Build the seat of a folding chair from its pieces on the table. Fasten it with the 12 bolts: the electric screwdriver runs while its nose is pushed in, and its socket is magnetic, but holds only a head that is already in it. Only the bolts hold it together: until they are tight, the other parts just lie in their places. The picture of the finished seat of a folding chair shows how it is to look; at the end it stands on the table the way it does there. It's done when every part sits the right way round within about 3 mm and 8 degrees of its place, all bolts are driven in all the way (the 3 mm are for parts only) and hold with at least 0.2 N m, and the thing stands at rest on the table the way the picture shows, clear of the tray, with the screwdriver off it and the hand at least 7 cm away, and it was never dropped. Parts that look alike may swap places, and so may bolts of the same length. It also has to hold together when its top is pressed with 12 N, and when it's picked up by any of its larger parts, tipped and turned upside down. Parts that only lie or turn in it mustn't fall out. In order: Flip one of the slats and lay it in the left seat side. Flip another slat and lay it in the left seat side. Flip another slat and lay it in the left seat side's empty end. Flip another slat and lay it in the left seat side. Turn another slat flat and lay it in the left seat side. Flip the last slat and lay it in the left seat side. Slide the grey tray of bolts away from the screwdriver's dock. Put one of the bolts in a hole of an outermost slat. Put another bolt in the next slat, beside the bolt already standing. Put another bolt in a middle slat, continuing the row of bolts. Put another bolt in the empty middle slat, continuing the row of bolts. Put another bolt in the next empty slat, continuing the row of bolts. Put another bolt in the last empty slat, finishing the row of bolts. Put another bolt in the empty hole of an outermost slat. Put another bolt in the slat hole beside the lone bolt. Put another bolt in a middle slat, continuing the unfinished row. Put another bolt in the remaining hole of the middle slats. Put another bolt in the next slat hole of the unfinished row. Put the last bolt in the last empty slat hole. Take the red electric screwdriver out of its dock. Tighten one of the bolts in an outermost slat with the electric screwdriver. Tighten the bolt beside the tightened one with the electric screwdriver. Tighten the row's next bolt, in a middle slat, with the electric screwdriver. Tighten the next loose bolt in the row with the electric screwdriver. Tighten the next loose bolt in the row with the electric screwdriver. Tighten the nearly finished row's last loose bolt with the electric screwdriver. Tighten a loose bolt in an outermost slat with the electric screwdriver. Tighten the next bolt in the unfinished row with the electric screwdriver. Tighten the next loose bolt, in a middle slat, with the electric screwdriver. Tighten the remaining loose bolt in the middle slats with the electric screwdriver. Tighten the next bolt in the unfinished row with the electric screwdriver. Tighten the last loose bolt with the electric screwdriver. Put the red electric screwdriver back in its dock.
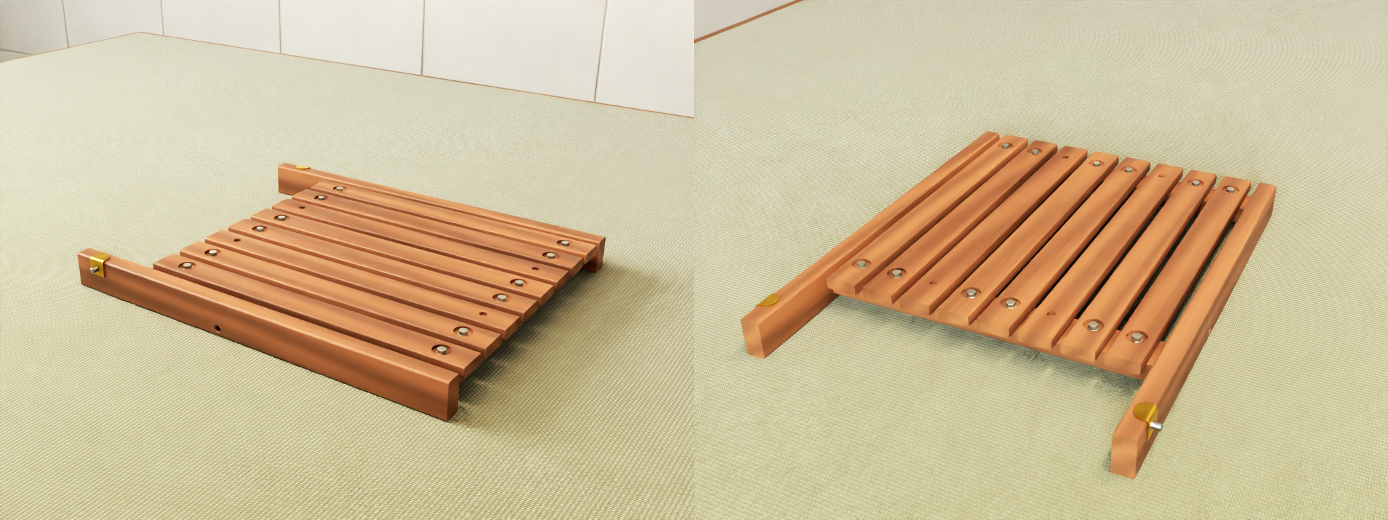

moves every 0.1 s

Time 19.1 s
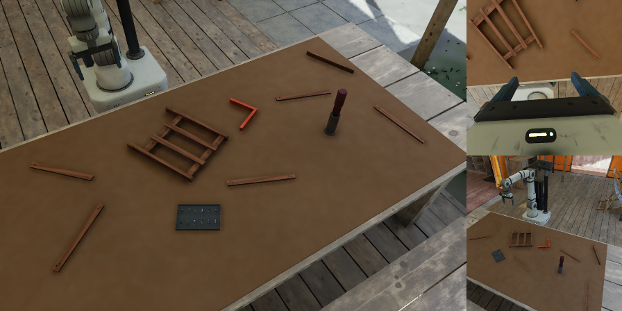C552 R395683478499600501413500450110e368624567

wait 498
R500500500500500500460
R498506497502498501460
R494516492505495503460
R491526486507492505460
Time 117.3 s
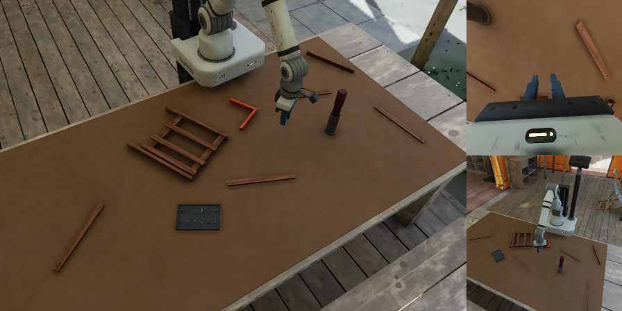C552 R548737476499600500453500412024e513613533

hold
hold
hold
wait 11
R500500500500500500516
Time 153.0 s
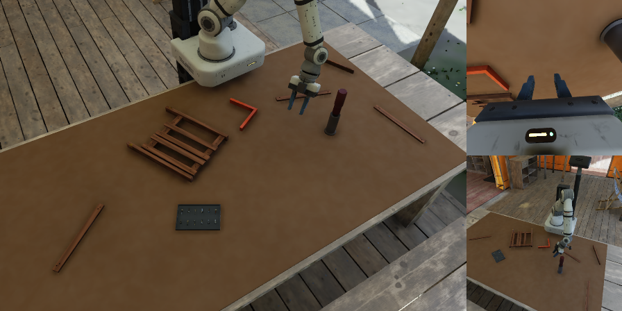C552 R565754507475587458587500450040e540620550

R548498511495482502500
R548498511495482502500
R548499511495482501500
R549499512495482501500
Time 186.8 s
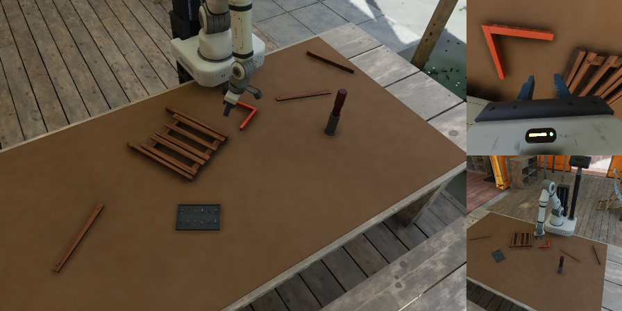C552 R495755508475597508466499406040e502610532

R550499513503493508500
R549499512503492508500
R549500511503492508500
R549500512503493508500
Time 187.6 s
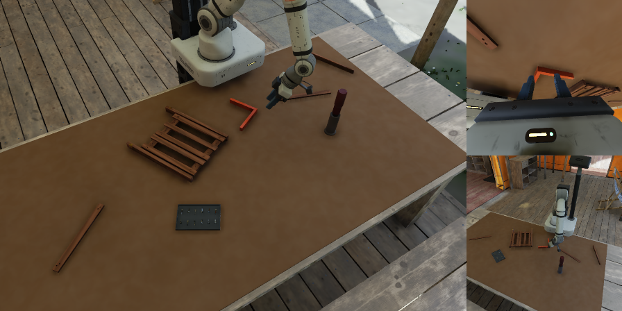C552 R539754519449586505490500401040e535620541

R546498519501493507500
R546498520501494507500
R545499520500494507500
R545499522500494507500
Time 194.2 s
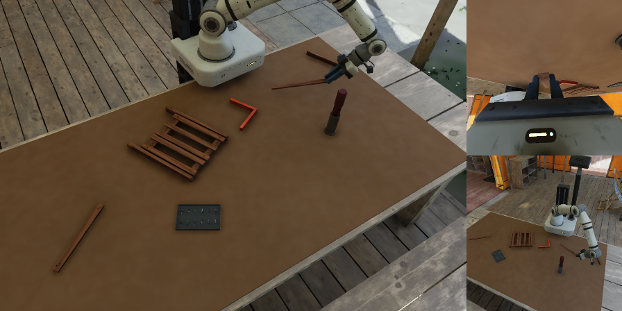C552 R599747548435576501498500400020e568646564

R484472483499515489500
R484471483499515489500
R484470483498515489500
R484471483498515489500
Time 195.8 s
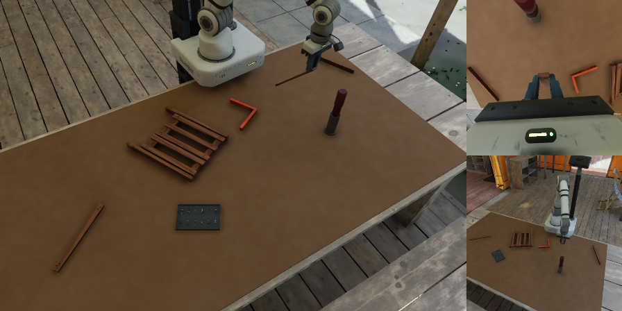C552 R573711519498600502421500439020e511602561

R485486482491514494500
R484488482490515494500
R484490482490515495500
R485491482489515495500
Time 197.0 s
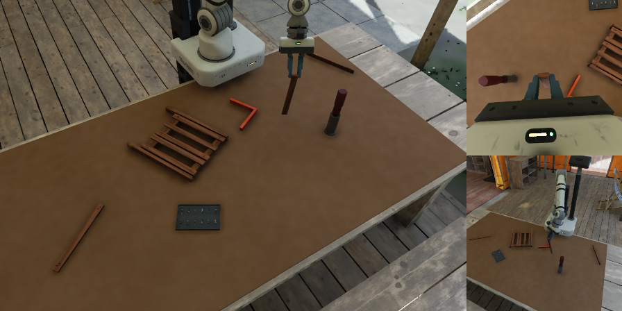C552 R553702495499589454400500501020e495597571

R484497482488515501500
R484499482489516501500
R484502482489516502500
R483504482488515503500
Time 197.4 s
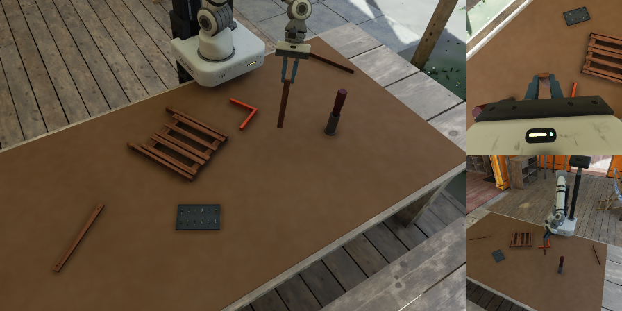C552 R546702488486580441403500523020e497597569

R484505481488515503500
R485506480489515503500
R484508480489515504500
R484509482489515505500
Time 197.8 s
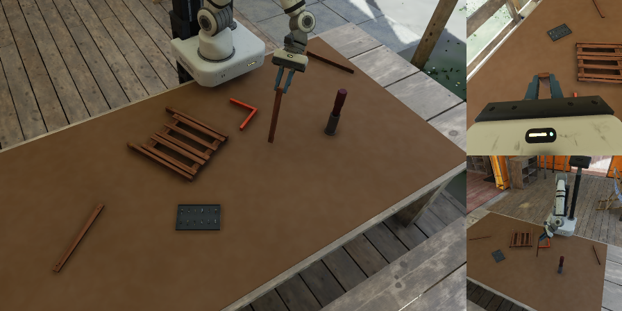C552 R539705479468568434410500544020e506600562

R484509483490515506500
R485509483490515506500
R484509483490515507500
R484509483491515507500
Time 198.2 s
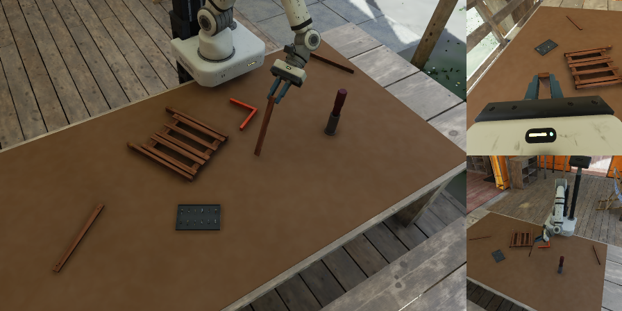C552 R533709472447554435422500563020e516606552

R484509483492515507500
R486510485493513507500
R490512491495509505500
R495513497
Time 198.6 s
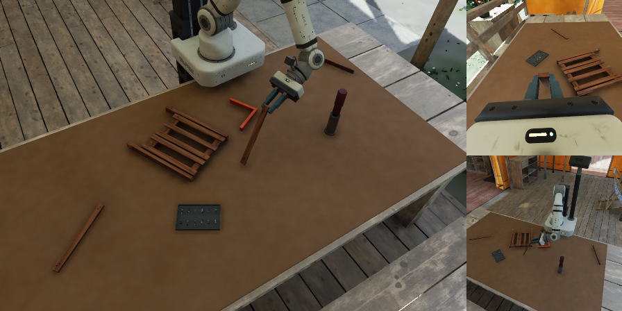C552 R528714467433544440434500575020e525614541

R501514502501501499500
R507516507504500496500
R515517514508500491500
R521518520511500487500
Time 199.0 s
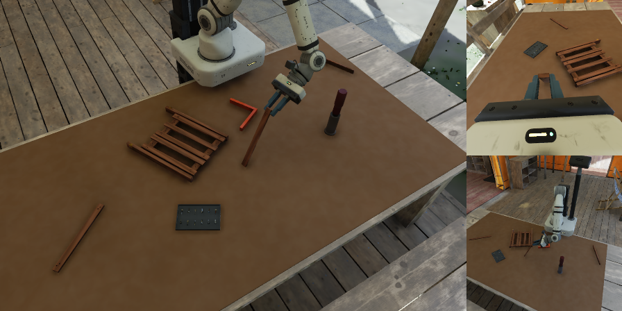C552 R531720470436551443434500575021e527615541

R523520521513500485500
R523522521514500485500
R522524519514500485500
R522526518514500484500
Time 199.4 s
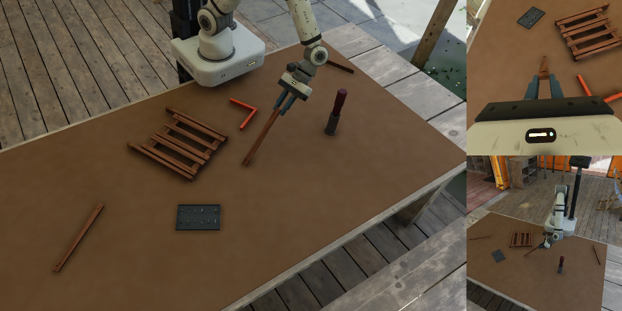C552 R542729480450575456434500575021e526614544

R521529517514500484500
R520531517514500484500
R518532517513500485500
R517533515513500485500
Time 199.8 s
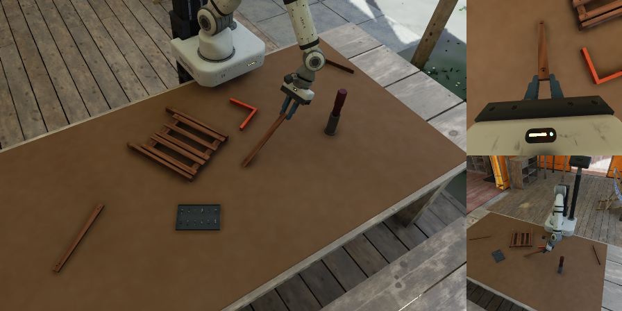C552 R549741486465589470434500575021e527615541

R515536514513500485500
R514538512513500485500
R511534510511500487500
R508529507509500489500
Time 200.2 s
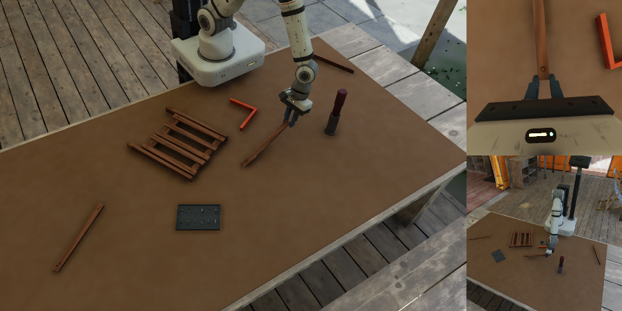C552 R555757491485598488434500575021e529620535

R505524505507500491500
R504522504506500493500
R503520503505500494500
R503519502505500494500
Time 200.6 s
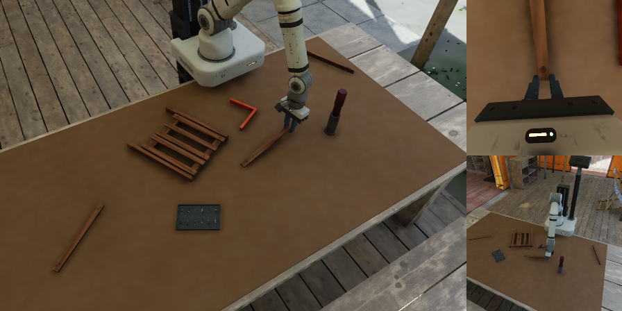C552 R557767493495600496434500575021e530625528

R502516502504500495500
R501513502503500496500
R501507502
hold
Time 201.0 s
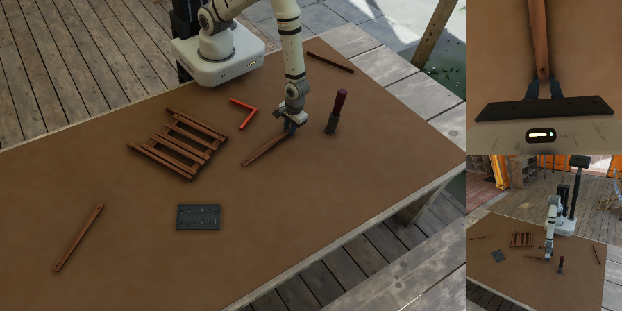C552 R558771493500600500434500575020e531629525

hold
hold
R499500500501500500514
R500500500500500500510
R500500500500500500500
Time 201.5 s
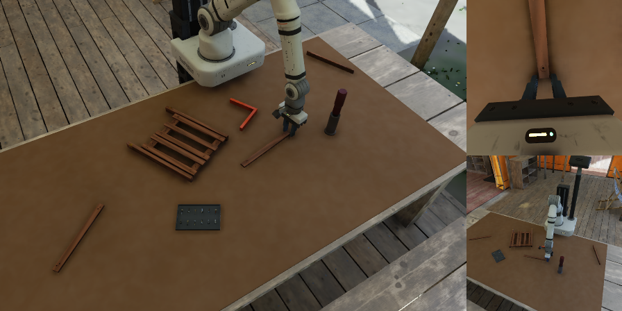C552 R558771493500600500434500575030e531629524

R500499500
hold
hold
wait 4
R500498500500500500506
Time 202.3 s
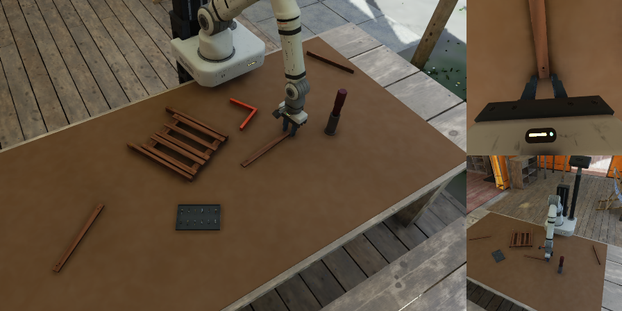C552 R557771493500600500434500575030e531629524

R499490499
R496480497
R486476488
R476476478
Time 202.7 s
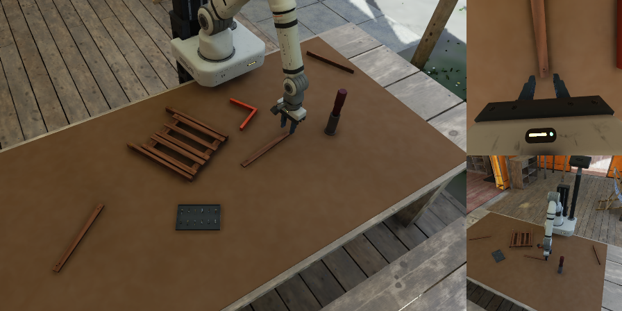C552 R555764491500600500434500575036e527624526

R470480472
R469484472
R475497478
R483510485
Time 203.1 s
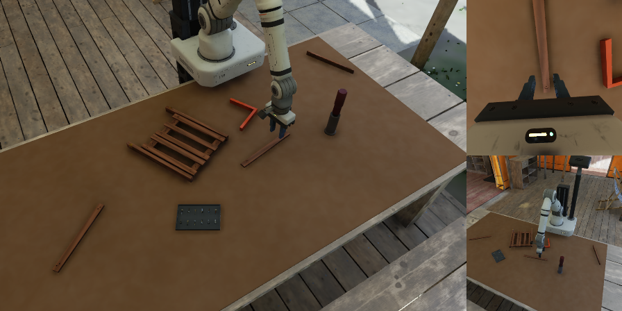C552 R542759480500600501434500575036e517621523

R491518492
R496518497
R499512500
hold
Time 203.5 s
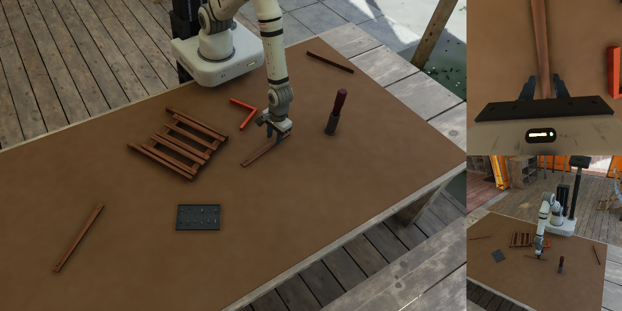C552 R541765478500600501434499575036e518626519

hold
hold
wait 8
R500501500500500500495
R499506500
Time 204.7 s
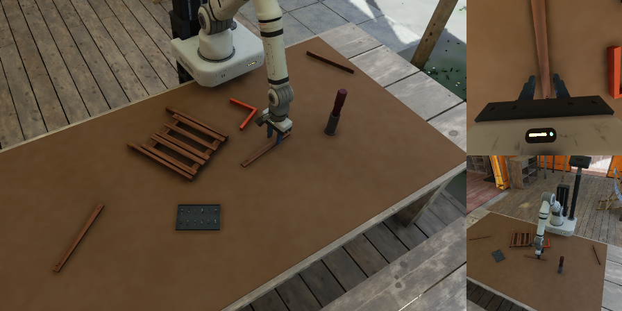C552 R541766478500600500434500575036e518626518

R498512500
R498513500
R499510500
R500506501
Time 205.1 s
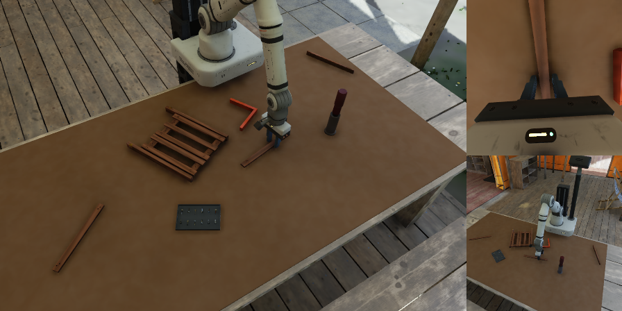C552 R540771478500600500434500575031e519629516

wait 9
R500499500
hold
R500499500
hold
hold
hold
hold
hold
hold
hold
hold
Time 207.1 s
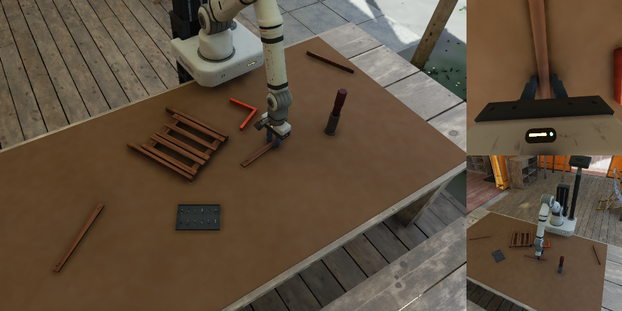C552 R540770478500600500434500575031e519629516

R500500500500500500485
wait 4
R500499500500500500494
hold
hold
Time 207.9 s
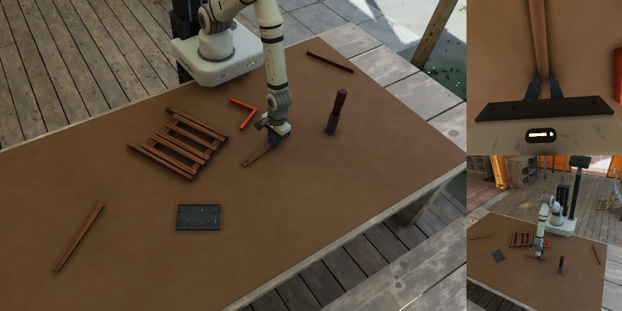C552 R540770478500600500434500575020e519629516

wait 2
R499496500
R499487500
R497477501500501500500
R493472502500504500500
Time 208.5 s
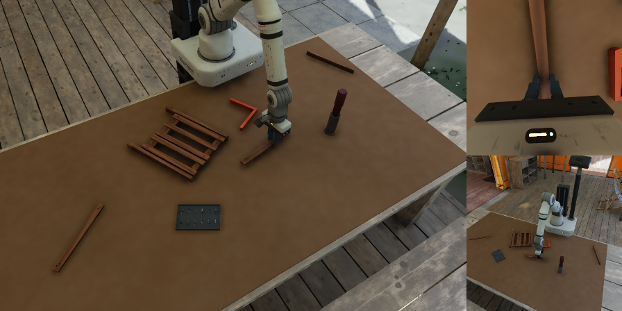C552 R540765478500600500435500576020e517626518

R486474502500508500500
R476482501500512500500
R469490502500516500500
R466495503500518500500
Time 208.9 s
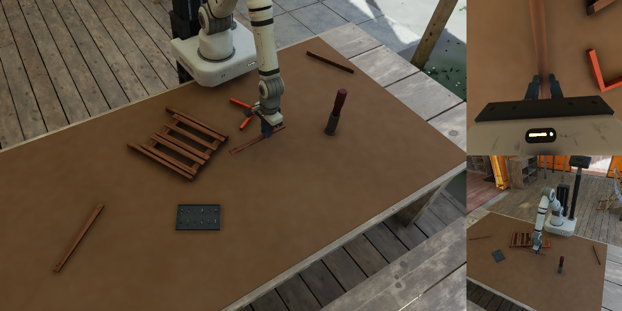C552 R531757479500600500448500586020e510619523

R466496504500518501500
R466497503500518501500
R466497503500518500500
R466497503500518500500
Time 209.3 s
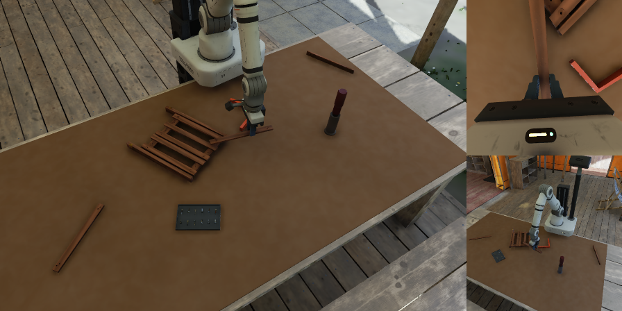C552 R518756480500600500470500595020e502616523

R466496504500518500500
R465497504500518500500
R465497503500518501500
R465496503500517501500
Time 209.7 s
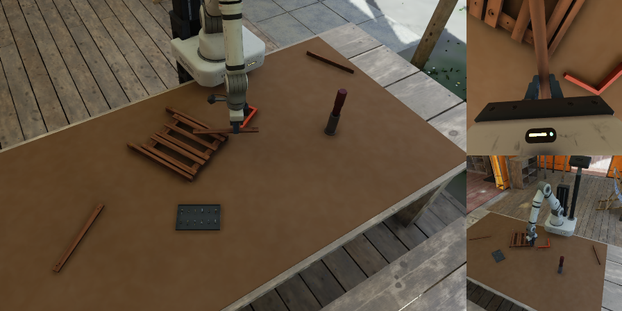C552 R503755482501600500496500600020e493614524

R465496503500517501500
R465495502500518500500
R466495502500518500500
R466495503500518500500
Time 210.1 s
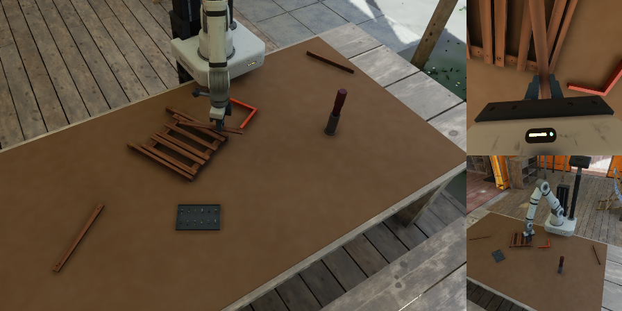C552 R487753483501600500525500597020e485612526

R466497504500518501500
R467501504500517501500
R471508503500515501500
R478515502500512500500
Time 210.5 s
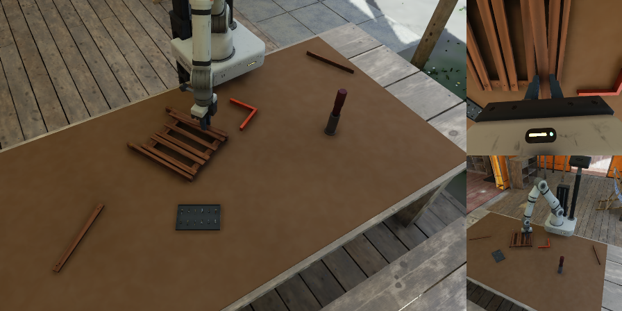C552 R473753484500600500548500588020e477612526

R486520501500508500500
R493521500
R498517500
hold
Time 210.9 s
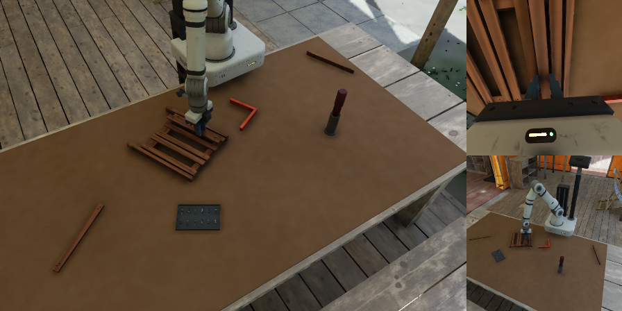C552 R469762485500600500554500584020e474617520

hold
R500500501
hold
R500500500
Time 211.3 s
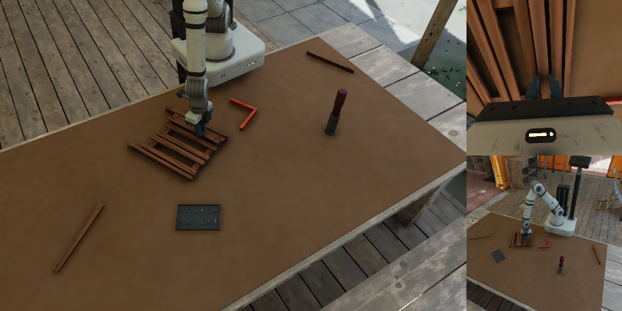C552 R469762485500600500554500584020e474617519

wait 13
R500500500
R501502500
R501505500
R501506500
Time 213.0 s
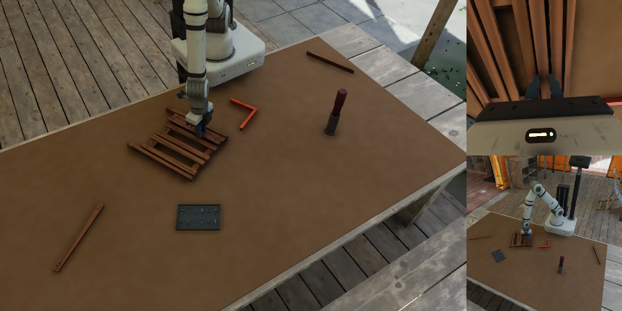C552 R470764485500600500554500584020e474618518

R501505500
R501503500
R501503500
R500503500
